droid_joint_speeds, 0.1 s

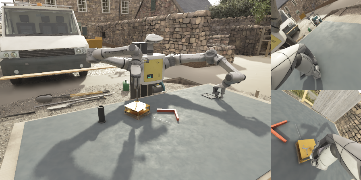R joints 86 98 -63 122 -97 92 -109, 473 -370 177, -12 -2 -99, 87 -48 -10, 21, tips 15 31 133, 26 69 134, 6 67 134, -11 46 61. L joints 94 53 -116 58 -53 103 6, 613 344 5, 0 0 -100, 99 -11 0, 0, tips 18 -38 123, 19 -63 123, 7 -47 80, -11 -44 71. Torso joints 505. Base. Camera 1468 -893 549, -84 43 -33, 46 89 -1

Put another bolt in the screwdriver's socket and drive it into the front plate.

[0.03, 0.00, 0.03, -0.04, 0.03, 0.04, -0.05, 0.95, -0.005, -0.010, 0.001, 0.000, 0.000, 0.000, 0.000, 0.000, 0.000, 0.000, 0.000, 0.000, 0.00, 0.00, 0.00, 0.00, 0.00, 0.00, 0.00, 0.99, 0.000, 0.000, 0.000, 0.000, 0.000, 0.000, 0.000, 0.000, 0.000, 0.000, 0.000, 0.000, 0.001, 0.000, 0.000, 0.00]
